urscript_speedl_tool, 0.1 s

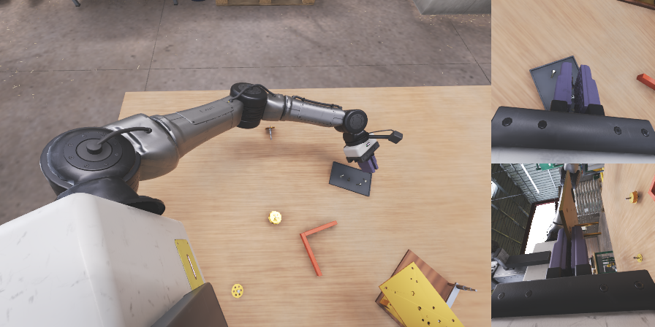R 378 465 -173, -47 0 88, 0 100 0, 3. L 410 594 227, 51 53 -68, -76 -8 -64, 8. Base. Head 62 68. Camera 701, 0 93 37, 100 0 0

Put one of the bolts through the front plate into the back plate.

speedl(in_tool([0.000, 0.000, 0.000, 0.00, 0.00, 0.00]), a=5) # right
rq_move(254) # right
speedl(in_tool([0.000, 0.000, 0.000, 0.00, 0.00, 0.00]), a=5) # left
rq_move(255) # left
set_base([-0.052, -0.099, 0.00])
set_head([0.00, 0.00])
